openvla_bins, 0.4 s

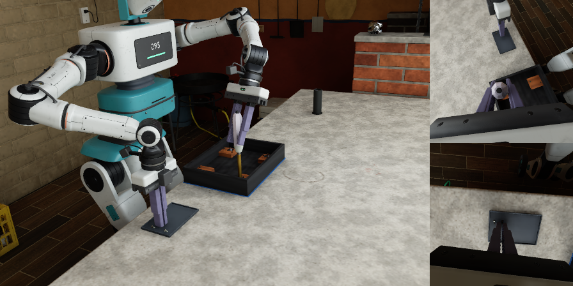R -148 212 1146, 6 92 38, 55 -35 76, 5. L 63 -10 1269, -23 97 4, -75 -21 63, 28. Base. Camera 637, -5 -93 -38

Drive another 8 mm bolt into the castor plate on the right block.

127 127 129 128 128 128 15 128 128 129 128 128 128 0 128 128 128
